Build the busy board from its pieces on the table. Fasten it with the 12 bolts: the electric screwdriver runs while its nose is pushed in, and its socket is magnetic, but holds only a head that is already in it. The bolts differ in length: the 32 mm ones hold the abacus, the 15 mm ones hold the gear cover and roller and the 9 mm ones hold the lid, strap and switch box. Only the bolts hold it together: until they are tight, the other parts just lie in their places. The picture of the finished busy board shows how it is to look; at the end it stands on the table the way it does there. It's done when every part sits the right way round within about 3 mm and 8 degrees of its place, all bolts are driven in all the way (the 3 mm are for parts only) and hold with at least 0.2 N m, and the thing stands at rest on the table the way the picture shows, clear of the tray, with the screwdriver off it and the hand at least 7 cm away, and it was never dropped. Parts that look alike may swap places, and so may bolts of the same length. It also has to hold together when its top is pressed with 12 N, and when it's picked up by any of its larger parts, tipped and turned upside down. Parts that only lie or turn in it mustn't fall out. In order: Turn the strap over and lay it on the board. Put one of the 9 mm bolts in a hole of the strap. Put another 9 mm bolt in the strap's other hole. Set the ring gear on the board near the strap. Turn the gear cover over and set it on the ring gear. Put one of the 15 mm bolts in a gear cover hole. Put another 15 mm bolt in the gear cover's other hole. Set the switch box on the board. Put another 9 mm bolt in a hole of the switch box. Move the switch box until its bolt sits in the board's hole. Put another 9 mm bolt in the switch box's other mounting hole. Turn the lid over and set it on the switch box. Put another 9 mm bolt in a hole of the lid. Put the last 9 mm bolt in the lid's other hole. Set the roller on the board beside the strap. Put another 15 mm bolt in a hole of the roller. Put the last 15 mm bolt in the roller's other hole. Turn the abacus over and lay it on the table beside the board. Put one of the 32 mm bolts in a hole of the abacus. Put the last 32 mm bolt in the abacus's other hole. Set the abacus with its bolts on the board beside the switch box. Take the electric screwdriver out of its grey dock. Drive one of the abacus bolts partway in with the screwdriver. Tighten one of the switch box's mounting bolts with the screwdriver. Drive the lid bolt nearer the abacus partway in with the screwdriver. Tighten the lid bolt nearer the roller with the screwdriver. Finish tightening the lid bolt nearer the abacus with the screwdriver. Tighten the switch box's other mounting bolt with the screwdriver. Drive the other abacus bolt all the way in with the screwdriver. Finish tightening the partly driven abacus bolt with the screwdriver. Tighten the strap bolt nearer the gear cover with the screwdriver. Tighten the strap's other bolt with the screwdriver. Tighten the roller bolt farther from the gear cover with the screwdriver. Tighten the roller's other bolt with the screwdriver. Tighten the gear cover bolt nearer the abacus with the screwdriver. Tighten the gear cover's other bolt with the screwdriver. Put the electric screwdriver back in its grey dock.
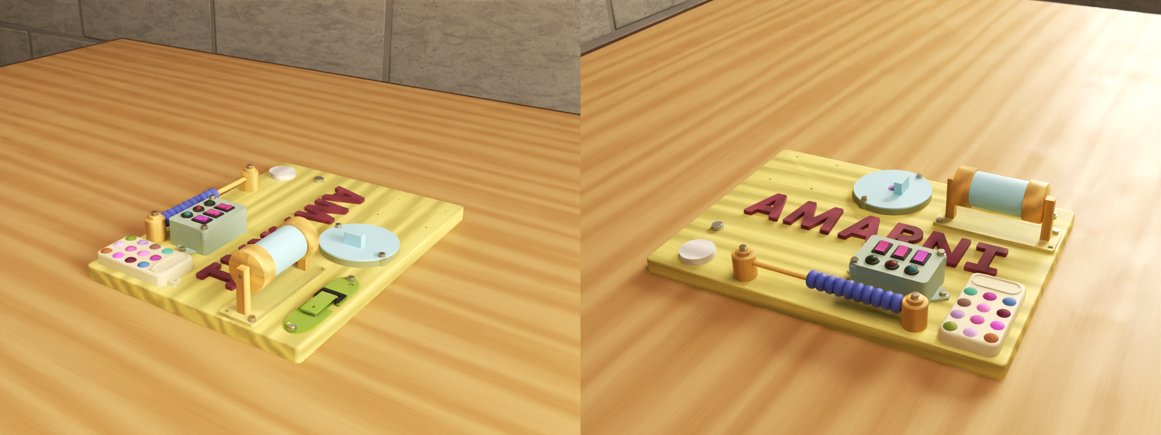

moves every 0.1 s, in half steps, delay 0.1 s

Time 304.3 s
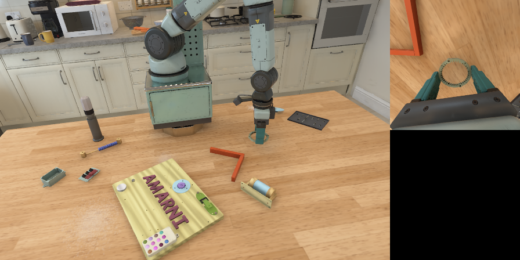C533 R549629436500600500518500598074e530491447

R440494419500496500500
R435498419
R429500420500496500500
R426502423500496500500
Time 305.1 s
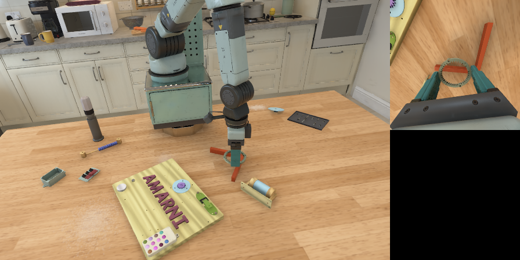C533 R520627405500600499512500599074e504490423

R407498447500496500500
R404500451
R404504460498496501500
R404504462
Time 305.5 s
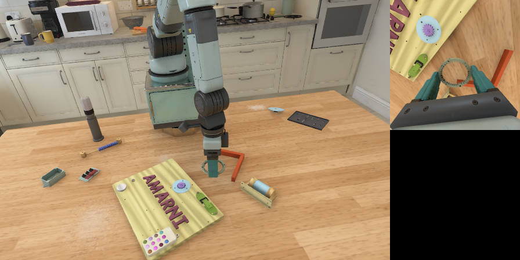C533 R501627394500600499510500600074e488491416

R414506473500496500500
R420508481500496500500
R442508488
R460508492
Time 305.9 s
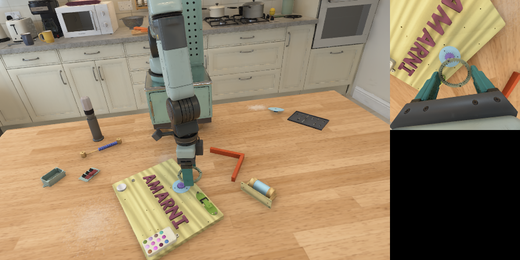C533 R483628389500600499507501600074e475492412

R479506495
hold
hold
hold
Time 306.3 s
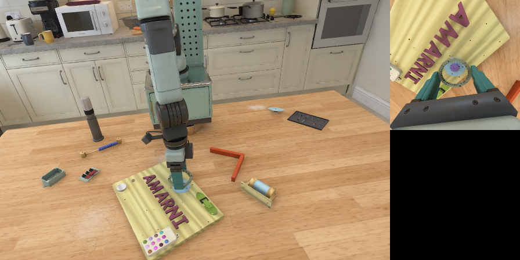C533 R479629388500600499507501600074e473493412

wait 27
R500504500
R500516500
R501528502
R501532502
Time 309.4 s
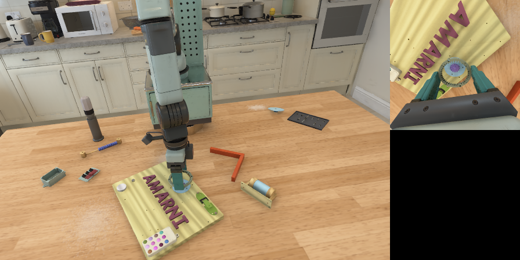C533 R480631388500600499507501600074e474495410

R498528501
R497520499
R499514498
hold
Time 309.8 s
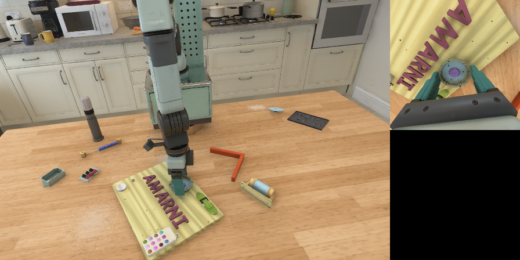C533 R479637388500600499507501600074e474499408

R500504500
R501502502
hold
R498500501500498500500
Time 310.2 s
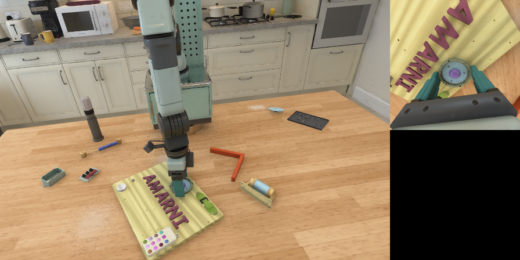C533 R479638388500600499507501600074e475499407

hold
R500502500
hold
R498500501
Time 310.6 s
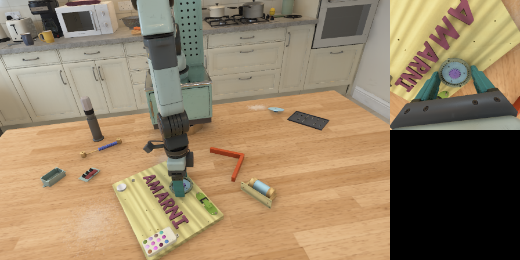C533 R479638388500600499506501600074e474500407

R496500502
R499502503
hold
hold
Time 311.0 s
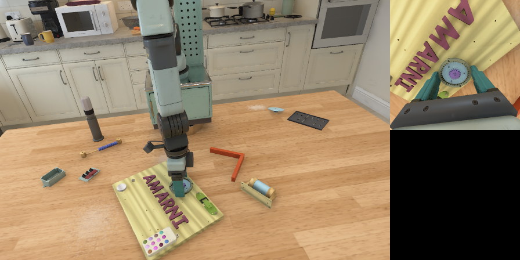C533 R479638388501600499506501600074e474500407

hold
hold
hold
hold
